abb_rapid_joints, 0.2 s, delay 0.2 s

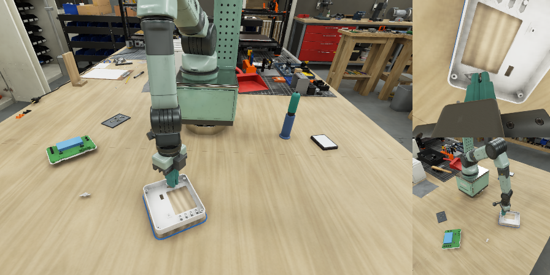R joints 13 53 7 114 -21 14 -46, 422 -87 43, 0 0 -100, 85 -53 0, 4. Camera 887 24 534, -82 -2 -57, -4 100 2
MoveAbsJ [13.1,52.8,6.5,113.8,-21.5,14.4,-46.2], vmax, fine, tool0;
g_MoveTo 3.5;

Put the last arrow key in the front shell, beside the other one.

MoveAbsJ [12.7,53.8,6.2,113.3,-21.5,13.9,-46.0], vmax, fine, tool0;
g_MoveTo 3.3;
